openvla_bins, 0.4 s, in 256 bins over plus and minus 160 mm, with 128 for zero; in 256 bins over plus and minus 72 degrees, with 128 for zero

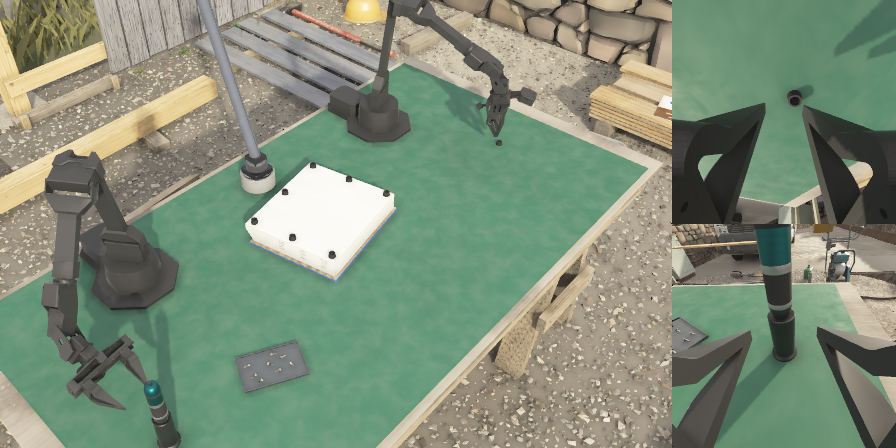R -402 339 1357, 77 61 -18, -58 56 -59, 60. L 497 -287 2103, 17 76 62, 32 -64 70, 34. Camera 1271, -1 -74 -67

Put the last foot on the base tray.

128 128 128 128 128 128 231 140 136 142 128 127 125 131
